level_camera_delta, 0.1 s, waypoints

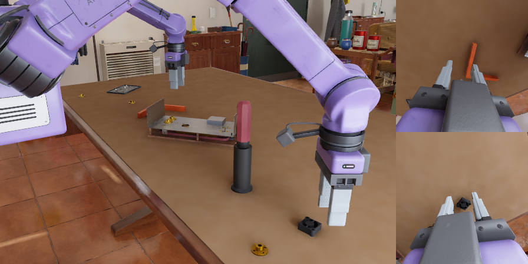R 230 351 538, 0 100 0, -5 0 -100, 46. L -84 300 1323, 0 100 0, -39 0 -92, 46. Base. Camera 1155, -1 35 94, 100 2 0

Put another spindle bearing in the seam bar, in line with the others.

R499500499500501500500 L440500580500434500500
